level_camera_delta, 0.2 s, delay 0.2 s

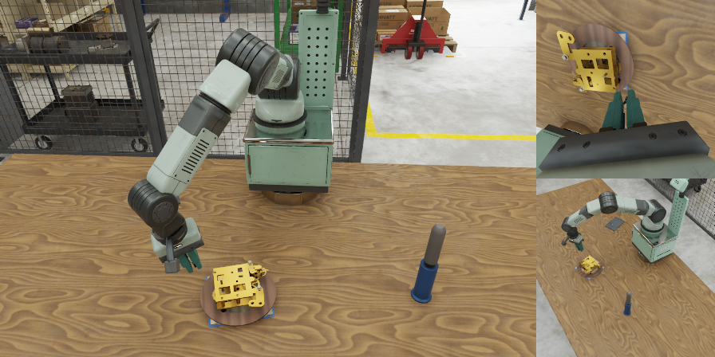R -193 685 656, 17 96 21, -92 24 -32, 11. Camera 806, -2 57 82, 100 3 0

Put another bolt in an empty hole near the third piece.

R574504464504520521489
